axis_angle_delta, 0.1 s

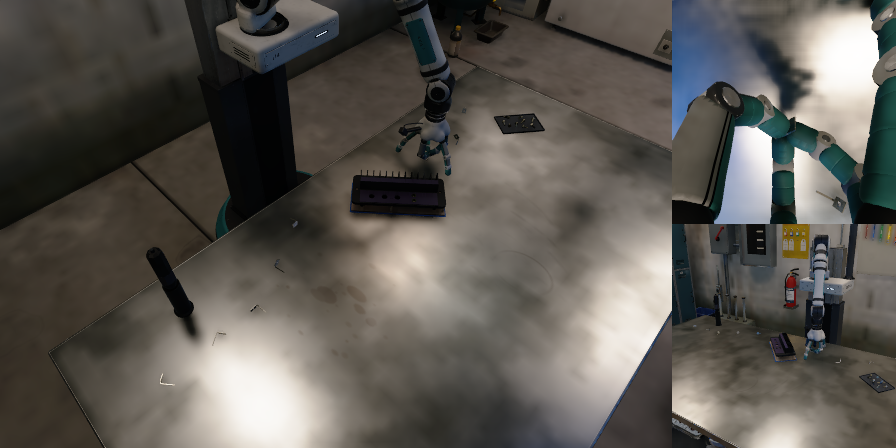R 566 209 22, 0 0 -100, -11 99 0, 0, tips 0 -7 132, 91 -30 144, 5 7 133, -5 6 133, -91 -29 144. Base. Camera 1129 -772 973, -46 46 -76, 71 70 -1

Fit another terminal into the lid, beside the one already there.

position: -0.1 -0.1 0.1; gripper: 0.0; thumb: 0.0 0.3 -0.3; index: -0.1 0.0 0.1; middle: -0.2 -0.3 -0.2; ring: 0.1 -0.4 -0.2; little: 0.1 0.0 0.1
base: 0.0 0.0 0.0
